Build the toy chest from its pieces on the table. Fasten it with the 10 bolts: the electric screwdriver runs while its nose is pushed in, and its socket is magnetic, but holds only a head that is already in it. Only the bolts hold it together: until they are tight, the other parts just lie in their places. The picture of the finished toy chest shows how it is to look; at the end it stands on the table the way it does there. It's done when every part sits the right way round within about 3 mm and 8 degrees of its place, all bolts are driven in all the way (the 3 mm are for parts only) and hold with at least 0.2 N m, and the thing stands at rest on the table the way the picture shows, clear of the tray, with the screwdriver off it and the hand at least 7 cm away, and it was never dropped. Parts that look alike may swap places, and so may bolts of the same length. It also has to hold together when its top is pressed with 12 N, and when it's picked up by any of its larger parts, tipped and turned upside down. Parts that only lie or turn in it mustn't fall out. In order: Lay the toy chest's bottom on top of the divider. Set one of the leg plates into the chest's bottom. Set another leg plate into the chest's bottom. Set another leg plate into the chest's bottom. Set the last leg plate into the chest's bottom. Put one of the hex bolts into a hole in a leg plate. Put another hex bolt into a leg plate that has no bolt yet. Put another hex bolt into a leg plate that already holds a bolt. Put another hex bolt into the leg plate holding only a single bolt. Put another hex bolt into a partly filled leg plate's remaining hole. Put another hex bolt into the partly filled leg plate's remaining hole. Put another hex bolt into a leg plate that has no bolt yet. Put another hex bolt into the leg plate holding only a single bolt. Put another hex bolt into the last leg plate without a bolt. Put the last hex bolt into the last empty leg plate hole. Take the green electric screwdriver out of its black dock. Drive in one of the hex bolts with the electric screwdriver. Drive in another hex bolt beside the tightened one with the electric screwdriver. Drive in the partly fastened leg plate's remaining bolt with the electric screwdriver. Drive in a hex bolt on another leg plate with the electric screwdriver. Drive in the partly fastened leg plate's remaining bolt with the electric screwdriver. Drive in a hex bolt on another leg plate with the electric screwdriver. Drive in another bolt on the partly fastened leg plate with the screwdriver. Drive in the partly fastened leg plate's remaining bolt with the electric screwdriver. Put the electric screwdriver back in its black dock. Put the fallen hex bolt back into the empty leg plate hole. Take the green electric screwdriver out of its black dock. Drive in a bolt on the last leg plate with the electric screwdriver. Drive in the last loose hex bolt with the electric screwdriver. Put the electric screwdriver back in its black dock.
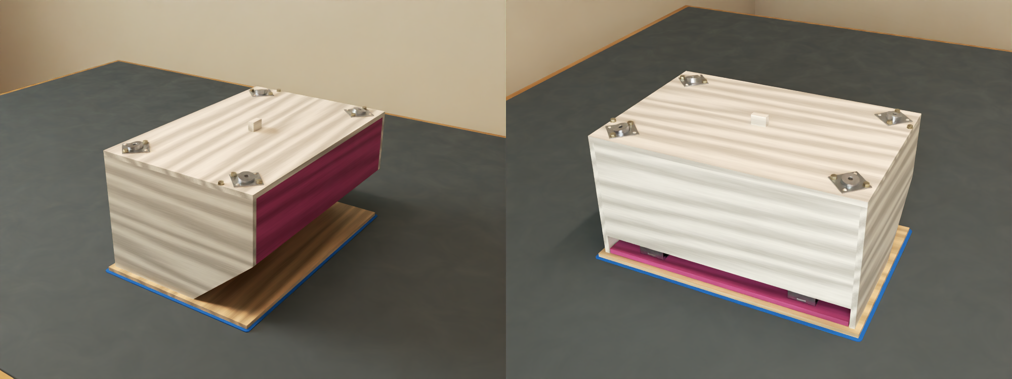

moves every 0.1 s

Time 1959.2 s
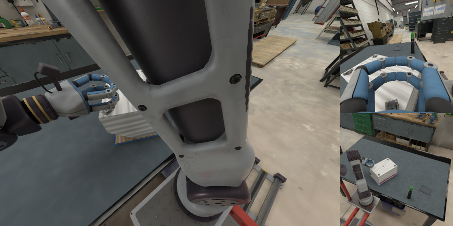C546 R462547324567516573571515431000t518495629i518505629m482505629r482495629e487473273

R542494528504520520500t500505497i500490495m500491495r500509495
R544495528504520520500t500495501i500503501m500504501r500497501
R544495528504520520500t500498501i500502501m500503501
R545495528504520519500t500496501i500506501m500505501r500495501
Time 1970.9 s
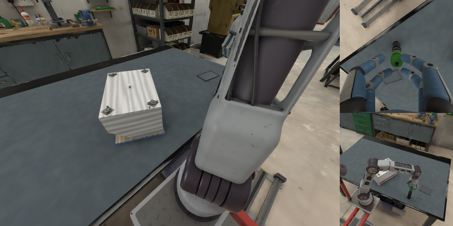C546 R573551390500600500402500480044t518465647i518525646m482525646r482476646e538472303

R500514498i500524502m500524502r500475502
R500518499t500508500i500499500m500499500r500501500
R499521499t500504500i500499500m500499500r500501500
R499526499t500499500i500502500m500502500r500498500
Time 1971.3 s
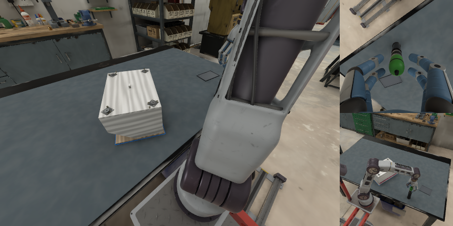C546 R573558389500600500402500480055t518464647i518536647m482536647r482464647e539472304

R500527498t500499500i500501500m500501500r500499500
R501526499t500500499i500501500r500499500
R500524500t500501500m500499500
R500519501t500501500i500498500m500498500r500502500
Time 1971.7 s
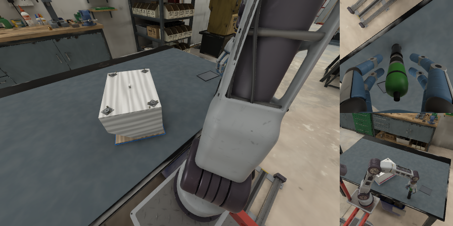C546 R573569389500600500402500480059t518463647i518538647m482537647r482462647e540473306

R500513500t500505500i500492499m500493499r500508499
R500507500t500511498i500485497m500485497r500515497
Rt500499500i500501500m500501500r500499500
Rt500496501
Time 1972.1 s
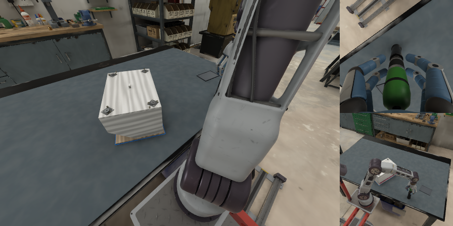C546 R573571389500600500402500480047t518467646i518530646m482530646r482469646e540473308

Rt500494501
hold
Ri500501500r500499500
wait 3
Rt500501500
R500501500
R500502500
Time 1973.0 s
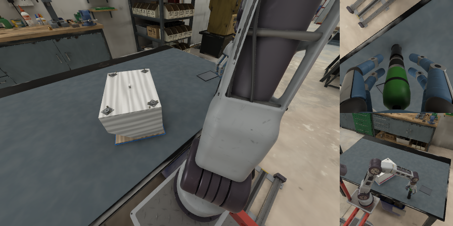C546 R573571389500600500402500480056t518464647i518536647m482536647r482464647e540473308

R500504500i500499500m500499500r500501500
R500505500
R500506500t500502500i500497500m500497500r500503500
R500506500t500507499i500491499m500491499r500509499
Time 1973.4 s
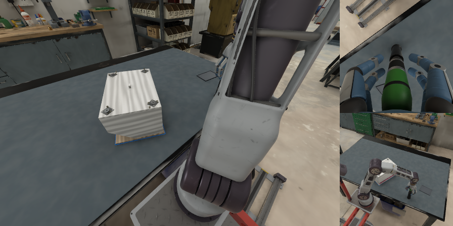C546 R573573389500600500402500480054t518465647i518535647m482535647r482465647e540474308

R500506500t500511498i500486497m500486497r500514497
R500500500t500499500i500501500m500501500r500499500
Ri500506501m500506501
hold
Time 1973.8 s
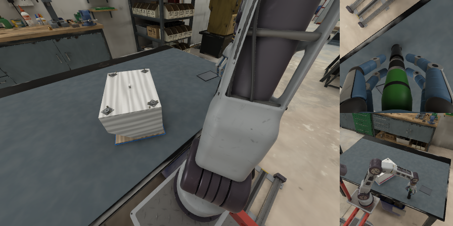C546 R573573389500600501402500480046t518468646i518530646m482530646r482470646e540474308

hold
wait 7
Rt500503500i500497500m500497500r500503500
Rt500505500i500495500m500495500r500505500
Rt500505500
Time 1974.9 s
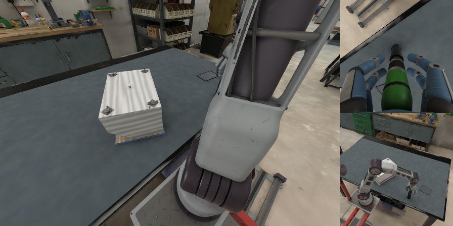C546 R573573389500600500402500480047t518469647i518531647m482531647r482469646e540474308

Rt500505500i500495500m500495500r500505500
Rt500505500i500495500m500495500r500505500
Rt500505500i500495500m500495500r500505500
Rt500505500i500495500m500495500r500505500
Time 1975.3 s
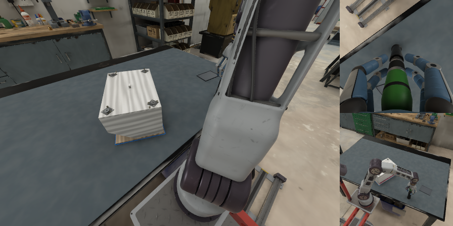C546 R573573389500600500402500480034t518475647i518526647m482526647r482475646e540474308

Rt500505500i500495500m500495500r500505500
Rt500505500i500495500m500495500r500505500
Rt500505500i500495500m500495500r500505500
Rt500505500i500495500m500495500r500505500
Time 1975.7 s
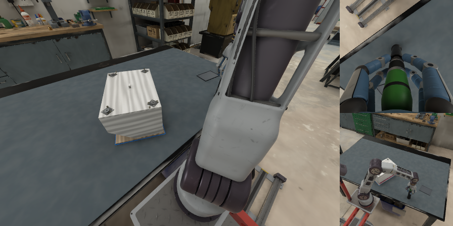C546 R573573389500600500402500480022t518481647i518520647m482520647r482480646e540474308

Rt500505500i500495500m500495500r500505500
Rt500505500i500495500m500495500r500505500
Rt500505500i500495500m500499500r500505500
Rt500505498i500492497m500492497r500507497
Rt500517492i500476488m500474488r500524488
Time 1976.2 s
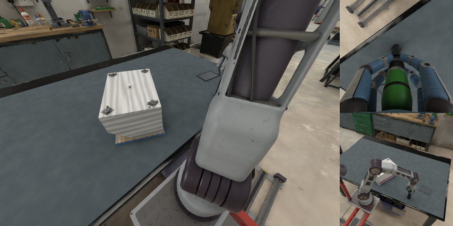C546 R573573389500600500402500480013t519487647i518515647m482517647r482485647e540474308

R499501500t500527484i500462476m500460475r500537476
Rt500529482i500459472m500458472r500540473
Rt499527483i500461474
Ri500462474m500461474
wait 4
R500498500
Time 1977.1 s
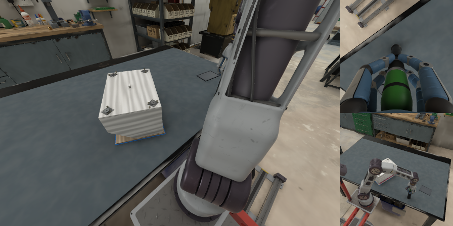C546 R573573389500600500402500480005t520490645i518511645m482512645r482488645e540474308

R500494500e500495500
R501487500e501488500
R501479500e501481500
R500473500e501475500
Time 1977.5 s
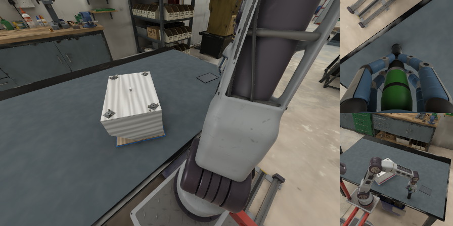C545 R572572395500600500402500481005t520490645i518511645m482512645r482488645e539474314

R500469500e502470500
R500465500e503465500
R501464500i501462474m501462474r501539473e504461500
R500463500i501462474m501462474r501539473e505458501
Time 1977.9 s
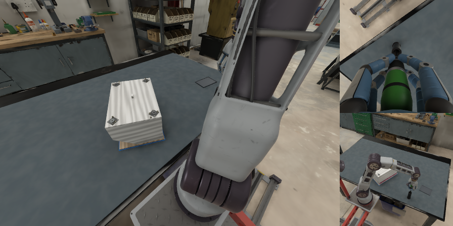C546 R569567393500600500402500481005t520490645i518511645m482512645r482488645e536472311

R500465499i501462474m501462474r501539473e507456502
R500468500i501462474m501462474r501539473e508455503
R500473500m501462473r501539473e509457504
R499479501m501462473r501539473e509462505
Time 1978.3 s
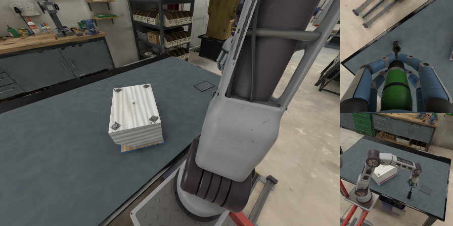C546 R572569395500600500402500481005t520490645i518511645m482512645r482488645e539476312

R499486501t498525484i501462473m501462473r501539473e508468505
Ri501462473m501462473r501539473e506477505
Ri501462473m501462473r501539473
Ri501462474m501462474r501539473
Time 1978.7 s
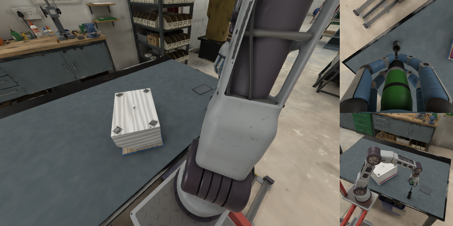C545 R569577397500600500402500480005t520490645i518511645m482512645r482488645e539478315

Ri501462474m501462474r501539473
Ri501462474m501462474r501539473
Ri501462474m501462474r501539473
Ri501462474m501462474r501539473
Ri501462474m501462474r501539473
Ri501462474m501462474r501539473
Ri501462474m501462474r501539473
Ri501462474m501462474r501539473
Rt498525485i501462474m501462474r501539473
R500498500i501462474m501462474r501539473
Ri502462474m502462474r502539473
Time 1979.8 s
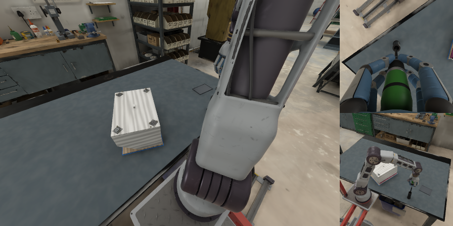C546 R569576397500600500402500480005t519490645i518511645m482512645r482488645e539478315

R500497500i502462474m502462474r502539473
Ri502462474m502462474r502539473
Ri502462474m502462474r502539473
Ri502462474m502462474r502539473
Ri502462474m502462474r502539473
Ri502462474m502462474r502539473
Ri502462474m502462474r502539473
Ri502462474m502462474r502539473
Ri502462474m502462474r502539473
Ri502462474m502462474r502539473
Ri502462474m502462474r502539473
Ri502462474m502462474r502539473
Ri502462474m502462474r502539473
Ri502462474m502462474r502539473
Ri502462474m502462474r502539473
Ri502462474m502462474r502539473
Ri502462474m502462474r502539473
Rt497525485i502462474m502462474r502539473
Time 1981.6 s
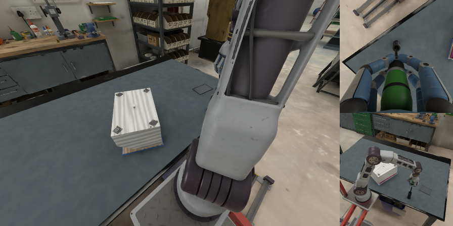C546 R569575397500600500402500480005t519490645i518511645m482512645r482488645e539478314

Ri502462474m502461474r502539473
Ri502462474m502461473r502539473
Rt498525485i502463474m502461473r502539473
Ri502463474m502461473r502539473
Ri502463474m502461473r502539473
Ri502463474m502461473r502539473
Ri502463474m502461473r502539473
Ri502462474m502461473r502539473
Ri502462474m502461473r502539473
Ri502463474m502461473r502539473
Ri502463474m502461473r502539473
Ri503463474m503461473r502539473
Ri503462474m503461473r503539473
Ri503462474m503461473r503539473
Ri503463474m503461473r503539473
Ri503463474m503461473r503539473
Ri503463474m503461473r503539473
Ri503462474m503461473r503539473
Ri503462473m503461473r503539472
Ri503463473m503461473r503539472
Ri503463474m503461473r503539473
Ri503463474m503461473r503539473
Ri503462474m503461473r503539473
Ri503462474m503461473r503539473
Ri503462473m503461473r503539472
Ri503463473m503461473r503539472
Ri503463473m503461473r503539472
Ri503463474m503461473r503539473
Ri503463474m503461473r503539473
Ri503463474m503461473r503539473
Ri503463473m503461473r503539472
Ri503463473m503461473r503539472
Ri503463474m503461473r503539473
Ri503463474m503461473r503539473
Ri503463473m503461473r503539472
Rt497525485i503463473m503461473r503539472
Ri503463474m503461473r503539473
Ri503463474m503461473r503539473
Ri503463474m503461473r503539473
Ri503463474m503461473r503539473
Ri503463474m503461473r503539473
Ri503463474m503461473r503539473
Ri503463474m503461473r503539473
Ri503463474m503461473r503539473
Ri503463474m503461473r503539473
Ri503463474m503461473r503539473
Ri503463474m503461473r503539473
Ri503463474m503461473r503539473
Ri503463474m503461473r503539473
Ri503463474m503461473r503539473
Ri503463474m503461473r503539473
Ri503463474m503461473r503539473
Ri503463474m503461473r503539473
Ri503463474m503461473r503539473
Ri503463474m503461473r503539473
Ri503463474m503461473r503539473
Ri503463474m503461473r503539473
Ri503463474m503461473r503539473
Ri503463474m503461473r503539473
Ri503463474m503461473r503539473
Ri503463474m503461473r503539473
Ri503463474m503461473r503539473
Ri503463474m503461473r503539473
Ri503463474m503461473r503539473
Ri503463474m503461473r503539473
Ri503463474m503461473r503539473
Ri503463474m503461473r503539473
Ri503463474m503461473r503539473
Ri503463474m503461473r503539473
Ri504463474m503461473r503539473
Ri504463474m503461473r503539473
Ri504463474m504461473r503539473
Rt497524486i504463474m504461473r503539473
Ri504463474m504461473r503539473
Ri504463473m504461472r503539472
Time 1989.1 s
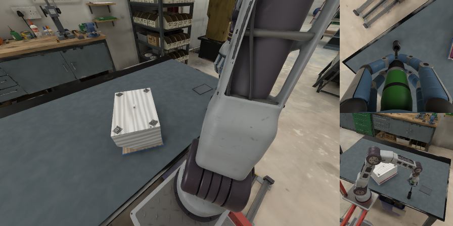C546 R569575397500600500402500480005t519490645i518511645m482512645r482488645e539478314

Ri504463473m504461472r504539472
Ri504463474m504461473r504539473
Ri504463474m504461473r504539473
Ri504463474m504461473r504539473
Ri504463473m504461472r504539472
R499499499i504463473m504461472r504539472
R498498498i504463474m504461473r504539473
R495497496i504463474m504461473r504539473
R488495492i504463474m504461473r504539473
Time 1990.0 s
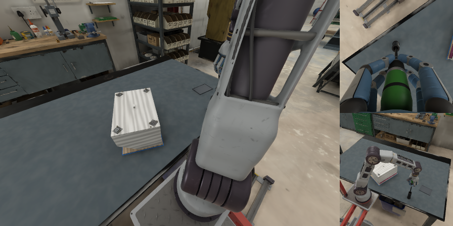C546 R567575396500600500402500480005t519490645i518511645m482512645r482488645e538477313

R480493486i504463473m504461472r504539472
R472490480i504463473m504461472r504539472
R467489476i504463474m504461473r504539473
R464489474i504463474m504461473r504539473
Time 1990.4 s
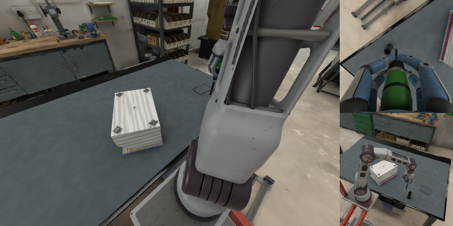C546 R556572388500600501402500480005t519490645i518511645m482512645r482488645e533474305

R462490473i504463474m504461473r504539473
R461491473500500501500i504463474m504461473r504539473
R461491473i504463474m504461473r504539473
R461492473i504463474m504461473r504539473
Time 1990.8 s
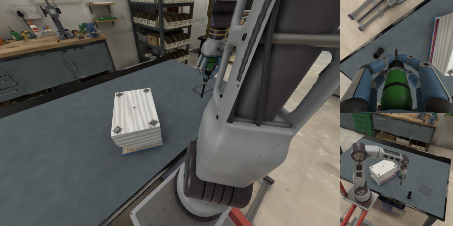C546 R540568377500600501402500480005t519490645i518511645m482512645r482488645e527471291

R461492472i504463474m504461473r504539473
R462492472i504463474m504461473r504539473
R462492473i504463474m504461473r504539473
R462492473i504463474m504461473r504539473
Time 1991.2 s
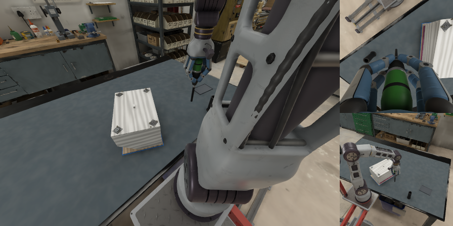C546 R525566366500600501402500480005t519490645i518511645m482512645r482488645e525469278

R461493473i504463474m504461473r504539473
R462493473i504463474m504461473r504539473
R462494473i504463474m504461473r504539473
R462493473i504463474m504461473r504539473
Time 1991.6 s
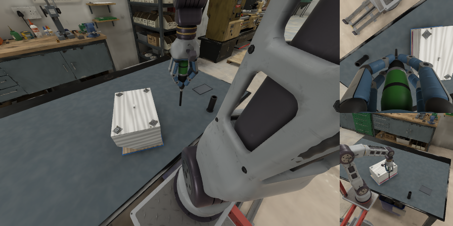C546 R510563354500600501402500480005t519490645i518511645m482512645r482488645e526470267

R461494472i504463474m504461473r504539473
R461495472i504463474m504461473r504539473
R461497473i504463474m504461473r504539473
R461500474i504463474m504461473r504539473
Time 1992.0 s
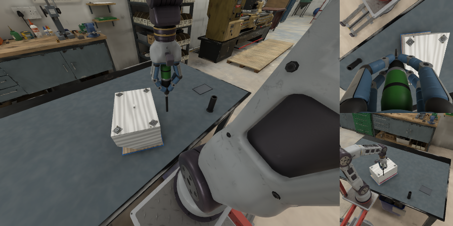C546 R494562343500600501402500480005t519490645i518511645m482512645r482488645e530471261

R462502475i504463474m504461472r504539472
R464504476i504463474m504461472r504539472
R469505479i504463474m504461473r504539473
R478506484500500502500i504463474m504461473r504539473
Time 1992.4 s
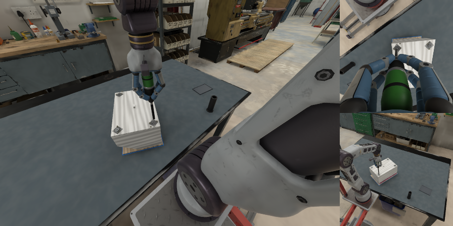C546 R481564334500600501402500480004t519490645i518511645m482512645r482488645e534471262

R486506490i504463474m504461472r504539472
R493504494i504463474m504461472r504539472
R496503498i504463474m504461472r504539472
Ri504463474m504461472r504539472
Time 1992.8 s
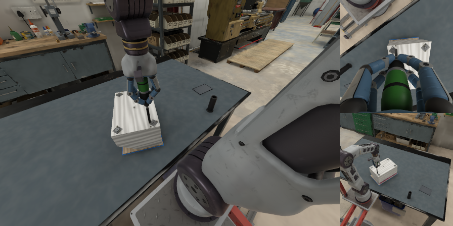C546 R478566332498600501402499480004t519490645i518511645m482512645r482488645e535471263

Ri504463474m504461472r504539472
Ri504463474m504461472r504539472
Ri504463474m504461472r504539472
Ri504463474m504461472r504539472
Ri504463474m504461472r504539472
Ri504463474m504461472r504539472
Ri504463474m504461472r504539472
Ri504463474m504461472r504539472
Ri504463474m504461472r504539472
Ri504463474m504461472r504539472
Ri504463474m504461472r504539472
Ri504463474m504461472r504539472
Ri504463474m504461472r504539472
Ri504463474m504461472r504539472
Ri504463474m504461472r504539472
Ri504463474m504461472r504539472
Ri504463474m504461472r504539472
Ri504463474m504461472r504539472
Ri504463474m504461472r504539472
Ri504463474m504461472r504539472
Ri504463474m504461472r504539472
Ri504463474m504461472r504539472
Ri504463474m504461472r504539472
Ri504463474m504461472r504539472
Ri504463474m504461472r504539472
Ri504463474m504461472r504539472
Ri504463474m504461472r504539472
Ri504463474m504461472r504539472
Ri504463474m504461472r504539472
Ri504463474m504461472r504539472
Ri504463474m504461472r504539472
Ri504463474m504461472r504539472
Ri504463474m504461472r504539472
Ri504463474m504461472r504539472
Ri504463474m504461472r504539472
Ri504463474m504461472r504539472
Ri504463474m504461472r504539472
Ri504463474m504461472r504539472
Ri504463474m504461472r504539472
Ri504463474m504461472r504539472
Ri504463474m504461472r504539472
Ri504463474m504461472r504539472
Ri504463474m504461472r504539472
Ri504463474m504461472r504539472
Ri504463474m504461472r504539472
Ri504463474m504461472r504539472
Ri504463474m504461472r504539472
Ri504463474m504461472r504539472
Ri504463474m504461472r504539472
Ri504463474m504461472r504539472
Ri504463474m504461472r504539472
Ri504463474m504461472r504539472
Ri504463474m504461472r504539472
Ri504463474m504461472r504539472
Ri504463474m504461472r504539472
Ri504463474m504461472r504539472
Ri504463474m504461472r504539472
Ri504463474m504461472r504539472
Ri504463474m504461472r504539472
Ri504463474m504461472r504539472
Ri504463474m504461472r504539472
Ri504463474m504461472r504539472
Ri504463474m504461472r504539472
Ri504463474m504461472r504539472
Ri504463474m504461472r504539472
Ri504463474m504461472r504539472
Ri504463474m504461472r504539472
Ri504463474m504461472r504539472
Ri504463474m504461472r504539472
Ri504463474m504461472r504539472
Ri504463474m504461472r504539472
Ri505463474m504461472r504539472
Ri505463474m504461472r504539472
Ri505463475m504461472r504539472
Ri505463475m504461472r504539472
Ri505463474m504461472r504539472
Ri505463474m504461472r504539472
Ri505463475m504461472r504539472
Ri505464475m504461472r504539472
Ri505463475m504461472r504539472
R500499499i505463475m504461472r504539472
R501499498i505463475m504461472r504539472
R501499496i505463475m504461472r504539472
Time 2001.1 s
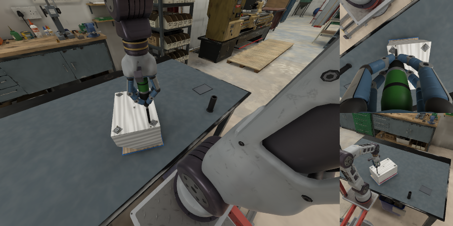C546 R478566331498600501402498480004t519490645i518511645m482512645r482488645e535471262

R502500494i505463475m504461472r504539472
R502501493i505464475m504461472r504539472
R502502494i505464475m504461472r504539472
R501503495i505463475m504461472r504539472
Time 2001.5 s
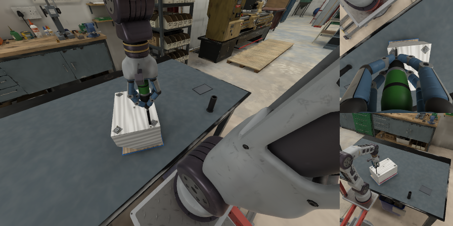C546 R479567329498600501402498480004t519490645i518511645m482512645r482488645e537471261

Ri505463475m504461472r504539472
R500501499i505464475m505461472r504539472
Ri505464475m505461472r504539472
Ri505464475m505461472r504539472
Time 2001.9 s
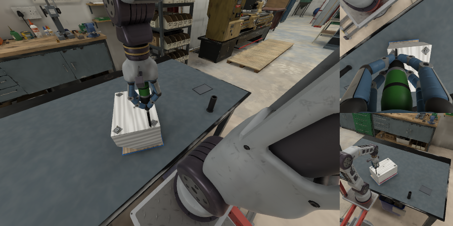C546 R479568328498600501402498480004t519490645i518511645m482512645r482488645e537471261

Ri505463475m505461472r505539472
Ri505463475m505461472r505539472
Ri505464475m505461472r505539472
Ri505464475m505461472r505539472
Ri505464475m505461472r505539472
Ri505464475m505461472r505539472
Ri505464475m505461472r505539472
Ri505464475m505461472r505539472
Ri505464475m505461472r505539472
Ri505464475m505461472r505539472
Ri505464475m505461472r505539472
Ri505464475m505461472r505539472
Ri505464475m505461472r505539472
Ri505464475m505461472r505539472
Ri505464475m505461472r505539472
Ri505464475m505461472r505539472
Ri505464475m505461472r505539472
Ri505464475m505461472r505539472
Ri505464475m505461472r505539472
Ri505464475m505461472r505539472
Ri505464475m505461472r505539472
Ri505464475m505461472r505539472
Ri505464475m505461472r505539472
Ri505464475m505461472r505539472
Ri505464475m505461472r505539472
Ri505464475m505461472r505539472
Ri505464475m505461472r505539472
Ri505464475m505461472r505539472
Ri505464475m505461472r505539472
Ri505464475m505461472r505539472
Ri505464475m505461472r505539472
Ri505464475m505461472r505539472
Ri505464475m505461472r505539472
Ri505464475m505461472r505539472
Ri505464475m505461472r505539472
Ri505464475m505461472r505539472
Ri505464475m505461472r505539472
Ri505464475m505461472r505539472
Ri505464475m505461472r505539472
Ri505464475m505461472r505539472
Ri505464475m505461472r505539472
Ri505464475m505461472r505539472
Ri505464475m505461472r505539472
Ri505464475m505461472r505539472
Ri505464475m505461472r505539472
Ri505464475m505461472r505539472
Ri505464475m505461472r505539472
Ri505464475m505461472r505539472
Ri505464475m505461472r505539472
Ri505464475m505461472r505539472
Ri505464475m505461472r505539472
Ri505464475m505461472r505539472
Ri505464475m505461472r505539472
Ri505464475m505461472r505539472
Ri505464475m505461472r505539472
Ri505464475m505461472r505539472
Ri505464475m505461472r505539472
Ri505464475m505461472r505539472
Ri505464475m505461472r505539472
Ri505464475m505461472r505539472
Ri505464475m505461472r505539472
Ri505464475m505461472r505539472
Ri505464475m505461472r505539472
Ri505464475m505461472r505539472
Ri505464475m505461472r505539472
Ri505464475m505461472r505539472
Ri505464475m505461472r505539472
Ri505464475m505461472r505539472
Rt496524486i505464475m505461472r505539472
Ri505464475m505461472r505539472
Ri505464475m505461472r505539472
Rt497524486i505464475m505461472r505539472
Ri505464475m505461472r505539472
Ri505464475m505461472r505539472
Ri505464475m505461472r505539472
Ri505464475m505461472r505539472
Ri505464475m505461471r505539472
Ri505464475m505461471r505539472
Ri505464475m505461472r505539472
Ri505464475m505461472r505539472
Ri505464475m505461472r505539472
Ri505464475m505461472r505539472
Ri505464475m505461472r505539472
Ri505464475m505461472r505539472
Ri505464475m505461472r505539472
Ri505464475m505461472r505539472
Ri505464475m505461472r505539472
Ri505464475m505461472r505539472
Ri505464475m505461472r505539472
Ri505464475m505461472r505539472
Ri505464475m505461472r505539472
Ri505464475m505461472r505539472
Ri505464475m505461472r505539472
Ri505464475m505461472r505539472
Ri505464475m505461472r505539472
Ri505464475m505461472r505539472
Ri505464475m505461472r505539472
Ri505464475m505461472r505539472
Ri505464475m505461472r505539472
R502499500i505464475m505461472r505539472
R503500500499500501500i505464475m505461472r505539472
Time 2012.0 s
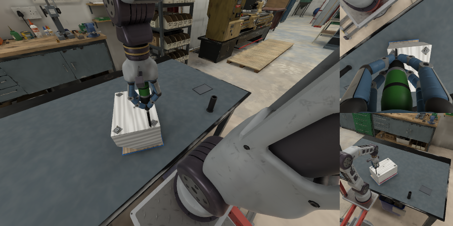C546 R479568328498600501402498480005t518490645i518511645m482512645r482488645e537471261

Ri505464475m505461472r505539472
Ri505464475m505461472r505539472
Ri505464475m505461472r505539472
Ri505464475m505461472r505539472
Ri505464475m505461472r505539472
Ri505464475m505461472r505539472
Ri505464475m505461472r505539472
Ri505464475m505461472r505539472
Ri505464475m505461472r505539472
Ri505464476m505461472r505539472
Ri505464476m505461472r505539472
Ri505464475m505461472r505539472
Ri505464475m505461472r505539472
Ri505464475m505461472r505539472
Ri505464476m505461472r505539472
Ri505464476m505461472r505539472
Ri505464476m505461472r505539472
Ri505464475m505461472r505539472
Ri505464475m505461472r505539472
Ri505464476m505461472r505539472
Ri505464476m505461472r505539472
Ri505464476m505461472r505539472
Ri505464476m505461472r505539472
Ri505464476m505461472r505539472
Ri505464476m505461472r505539472
Ri505464476m505461472r505539472
Ri505464476m505461472r505539472
Ri505464476m505461472r505539472
Ri505464476m505461472r505539472
Ri505464476m505461472r505539472
Ri505464476m505461472r505539472
Ri505464476m505461472r505539472
Ri505464476m505461472r505539472
Ri505464476m505461472r505539472
Ri505464476m505461472r505539472
Ri505464476m505461472r505539472
Ri505464476m505461472r505539472
Ri505464476m505461472r505539472
Ri505464476m505461472r505539472
Ri505464476m505461472r505539472
Ri505464476m505461472r505539472
Ri505464476m505461472r505539472
Ri505464476m505461472r505539472
Ri505464476m505461472r505539472
Ri505464476m505461472r505539472
Ri505464476m505461472r505539472
R500500500i505464476m505461472r505539472
R500503500i505464476m505461472r505539472
